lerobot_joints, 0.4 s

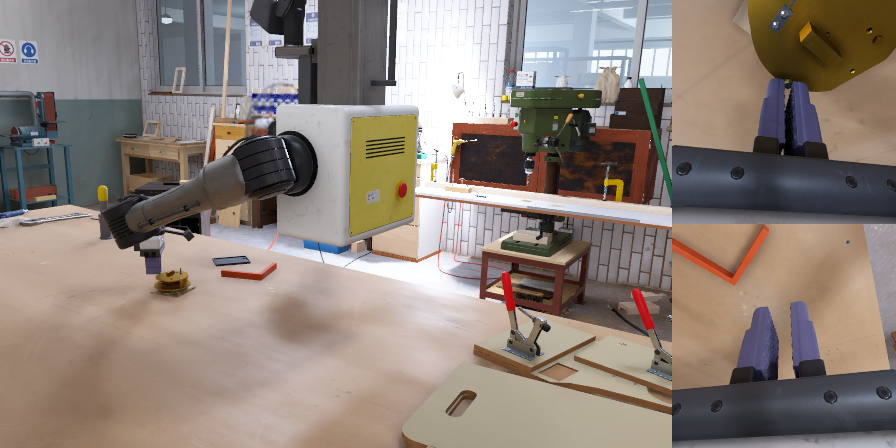R joints 73 58 -64 106 89 -105 66, 489 -330 261, -8 3 -100, -35 -94 0, 14. L joints 66 14 -77 64 66 -86 93, 619 69 61, 1 0 -100, -69 72 0, 5. Torso joints 315. Base. Camera -724 1059 557, 57 -79 -22, -81 -59 1
{"right_j1.pos": 72.7, "right_j2.pos": 58.1, "right_j3.pos": -63.7, "right_j4.pos": 105.7, "right_j5.pos": 88.8, "right_j6.pos": -105.3, "right_j7.pos": 66.1, "right_grip.pos": 15, "left_j1.pos": 66.2, "left_j2.pos": 13.6, "left_j3.pos": -77.1, "left_j4.pos": 64.1, "left_j5.pos": 65.9, "left_j6.pos": -85.7, "left_j7.pos": 92.8, "left_grip.pos": 5, "t1.pos": 315.5, "forward.pos": 0.0, "left.pos": 0.0, "turn_left.pos": 0.0}

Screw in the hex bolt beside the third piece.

{"right_j1.pos": 72.8, "right_j2.pos": 58.1, "right_j3.pos": -63.6, "right_j4.pos": 105.8, "right_j5.pos": 88.9, "right_j6.pos": -105.4, "right_j7.pos": 66.1, "right_grip.pos": 15, "left_j1.pos": 69.1, "left_j2.pos": 12.2, "left_j3.pos": -82.2, "left_j4.pos": 61.9, "left_j5.pos": 70.3, "left_j6.pos": -82.7, "left_j7.pos": 43.7, "left_grip.pos": 6, "t1.pos": 314.2, "forward.pos": 0.0, "left.pos": 0.0, "turn_left.pos": 0.0}
